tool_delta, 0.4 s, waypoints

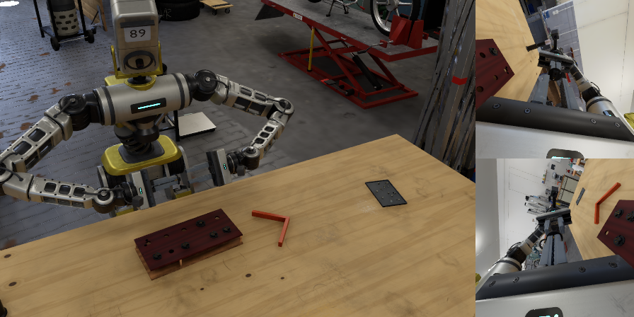R -191 801 1099, 88 1 47, 23 86 -45, 2. L -141 800 1123, -88 1 -47, -24 -87 44, 23. Base. Camera 1794, 0 55 84, 100 0 0

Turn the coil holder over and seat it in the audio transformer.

R502499503500501501498 L500500500500500500500 B500500500
